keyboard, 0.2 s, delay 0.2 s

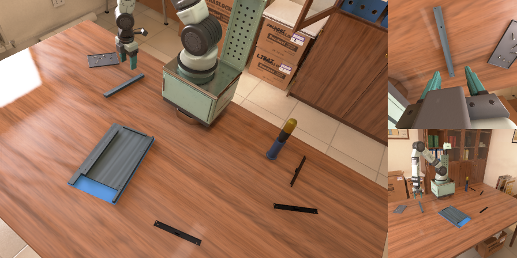R -200 830 1020, 1 100 1, -74 0 67, 60. Camera 1703, 10 78 62, 99 -12 0

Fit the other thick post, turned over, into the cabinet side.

> a15 f15 s20 i7 l6 x11
